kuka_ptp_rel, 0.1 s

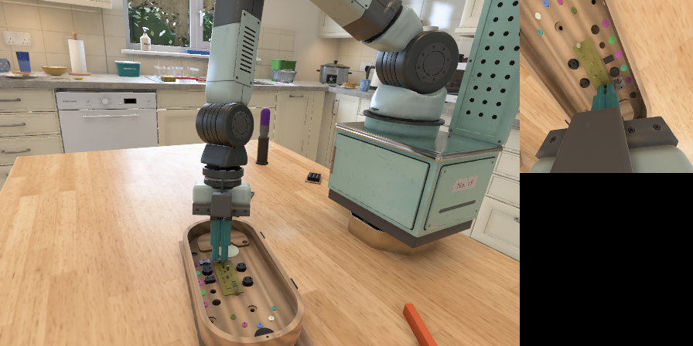R joints 19 54 17 119 -30 6 -45, 418 -26 42, 8 17 -98, 91 -42 1, 5. Camera 606 414 370, -47 -81 -35, -87 48 7

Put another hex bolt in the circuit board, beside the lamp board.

PTP_REL {A1 0.37, A2 -0.12, A3 0.22, A4 0.26, A5 -0.09, A6 -0.37, A7 -0.15}
GRIP(18.7)
